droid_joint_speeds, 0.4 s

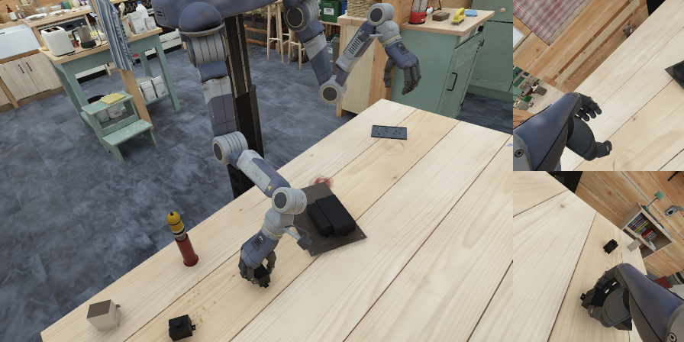R joints 25 29 -18 58 -29 -88 95, 481 -433 812, 0 -1 -100, -22 -98 1, 27, tips 15 25 124, 20 67 125, 4 67 126, -13 67 122, -27 62 109. L joints 15 29 6 119 17 -115 -19, 444 268 1083, 0 0 -100, -98 18 0, 54, tips 15 -12 124, 21 -81 125, 4 -81 126, -13 -82 122, -27 -84 109. Torso joints 676. Base. Camera 885 -703 1562, -62 47 -62, 67 73 -12

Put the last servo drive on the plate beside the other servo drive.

[0.01, 0.03, 0.02, 0.26, -0.01, -0.24, -0.17, 0.87, 0.000, 0.000, 0.000, -0.001, 0.003, 0.000, 0.000, 0.000, 0.000, 0.000, 0.000, 0.000, 0.000, 0.000, 0.000, 0.00, 0.00, 0.00, 0.00, 0.00, 0.00, 0.00, 0.44, 0.000, 0.000, 0.000, 0.000, 0.000, 0.000, 0.000, 0.000, 0.000, 0.000, 0.000, 0.000, 0.000, 0.000, 0.000, 0.000, 0.000, 0.000, 0.000]
